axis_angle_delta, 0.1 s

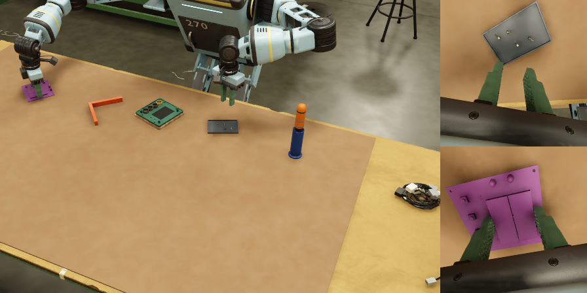R 559 -547 22, -7 -10 -99, 60 79 -12, 53. L 430 220 114, 0 0 -100, -29 -96 0, 29. Base. Camera 1850 788 1161, -71 -30 -64, -40 92 2

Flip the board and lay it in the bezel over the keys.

right position: 0.0 0.4 0.9; rotation: 1.00 0.05 0.05 0.3; gripper: 4.1
left position: 0.0 0.0 0.3; rotation: -1.00 0.04 0.03 0.2
